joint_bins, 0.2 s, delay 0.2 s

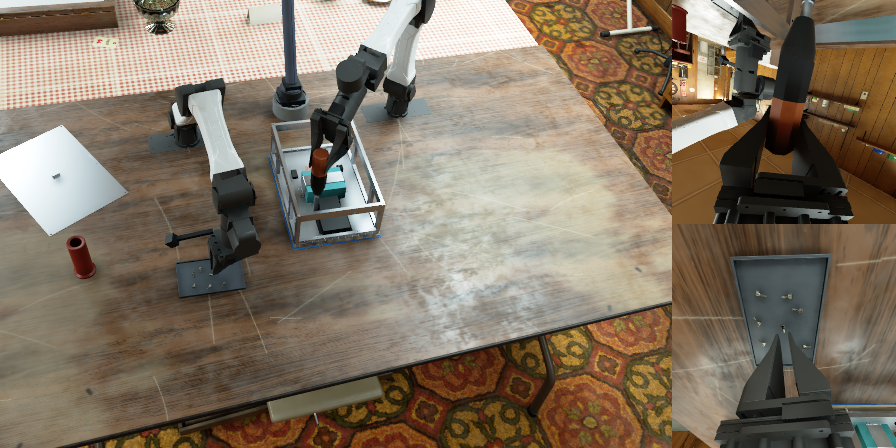R joints 6 41 71 68 92 -91, 508 -307 787, 1 -4 -100, -99 -12 -1, 12. L joints 45 4 106 0 92 1, 421 -51 978, 70 -63 -34, 67 74 0, 34. Camera 1401 -410 2071, -58 25 -78, 29 95 9

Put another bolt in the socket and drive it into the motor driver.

128 128 129 126 128 131 41 127 126 131 127 127 128 81
